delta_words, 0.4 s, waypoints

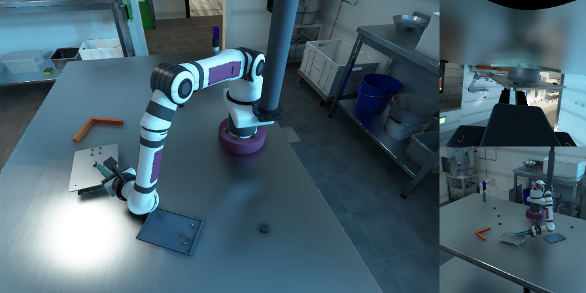R -349 538 491, -70 24 67, -69 2 -72, 10. Camera 588, 0 68 73, 100 0 0

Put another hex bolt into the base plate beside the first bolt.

R right 15 up 20 near 14 open 6
